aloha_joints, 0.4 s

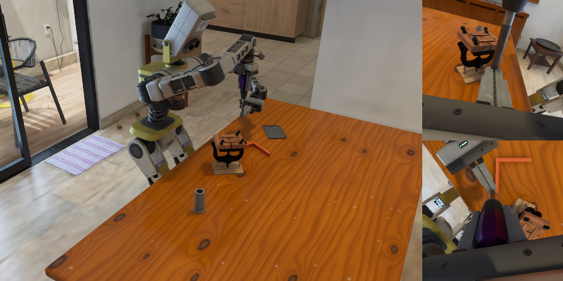R joints 113 -5 -79 81 -68 102 16, 337 104 316, 0 1 -100, 96 -26 0, 32. L joints 38 74 -58 120 -26 45 -93, 337 115 177, 0 -98 -18, -100 0 0, 1. Torso joints 346. Base. Camera 1055 -1539 993, -42 78 -47, 87 49 3
[0.660, 1.287, -1.006, 2.095, -0.456, 0.788, -1.621, 0.01, 1.972, -0.085, -1.377, 1.414, -1.194, 1.776, 0.275, 0.29, 0.346, 0.000, 0.000, 0.000]

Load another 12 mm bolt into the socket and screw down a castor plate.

[0.660, 1.287, -1.006, 2.095, -0.456, 0.788, -1.621, 0.00, 1.967, -0.088, -1.368, 1.412, -1.200, 1.784, 0.197, 0.20, 0.346, 0.000, 0.000, 0.000]
